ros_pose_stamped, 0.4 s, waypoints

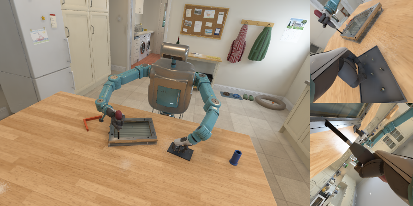R 769 -170 946, 90 43 -4, -43 90 0, 0, tips 36 62 103, 20 35 71, 6 34 70. L 658 179 769, 0 1 -100, -8 100 1, 0, tips 18 -39 107, 19 -52 108, 6 -44 66. Base. Camera 1406 153 1501, -86 -18 -48, -26 96 10
right_pose: {position: {x: 0.7688, y: -0.1704, z: 0.9457}, orientation: {x: -0.162, y: 0.704, z: 0.153, w: 0.675}}
right_gripper: {position: 0.0000}
right_thumb: {thumb_x: 0.0358, thumb_y: 0.0622, thumb_z: 0.1033}
right_index: {index_x: 0.0199, index_y: 0.0351, index_z: 0.0710}
right_middle: {middle_x: 0.0057, middle_y: 0.0342, middle_z: 0.0705}
left_pose: {position: {x: 0.6578, y: 0.1793, z: 0.7692}, orientation: {x: 0.040, y: -0.999, z: -0.003, w: 0.001}}
left_gripper: {position: 0.0000}
left_thumb: {thumb_x: 0.0175, thumb_y: -0.0390, thumb_z: 0.1066}
left_index: {index_x: 0.0190, index_y: -0.0518, index_z: 0.1082}
left_middle: {middle_x: 0.0065, middle_y: -0.0442, middle_z: 0.0665}
base: {forward: 0.0000, left: 0.0000, turn_left: 0.000}

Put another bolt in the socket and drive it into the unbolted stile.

right_pose: {position: {x: 0.7690, y: -0.1703, z: 0.9436}, orientation: {x: -0.161, y: 0.702, z: 0.153, w: 0.677}}
right_thumb: {thumb_x: 0.0342, thumb_y: 0.0655, thumb_z: 0.1023}
right_index: {index_x: 0.0219, index_y: 0.0471, index_z: 0.0560}
right_middle: {middle_x: 0.0057, middle_y: 0.0442, middle_z: 0.0575}
left_pose: {position: {x: 0.6579, y: 0.1793, z: 0.7745}, orientation: {x: 0.040, y: -0.999, z: -0.003, w: 0.001}}
left_thumb: {thumb_x: 0.0176, thumb_y: -0.0416, thumb_z: 0.1051}
left_index: {index_x: 0.0195, index_y: -0.0490, index_z: 0.1067}
left_middle: {middle_x: 0.0065, middle_y: -0.0437, middle_z: 0.0701}
